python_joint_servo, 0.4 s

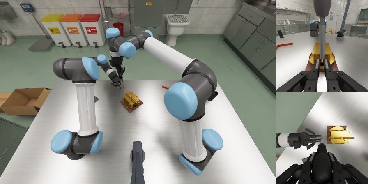R joints 39 30 59 89 90 90, 521 127 298, 0 0 -100, -78 -63 0, 35. L joints 0 45 76 47 52 10, 540 141 109, -76 -62 -21, -63 78 0, 12. Camera -86 -1 856, 60 -1 -80, -2 -100 0
right.servo_j([0.683, 0.520, 1.035, 1.553, 1.574, 1.573])
right.gripper.move(0.035)
left.servo_j([-0.004, 0.790, 1.332, 0.823, 0.914, 0.170])
left.gripper.move(0.012)

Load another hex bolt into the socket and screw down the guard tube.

right.servo_j([0.681, 0.415, 1.129, 1.544, 1.574, 1.571])
right.gripper.move(0.025)
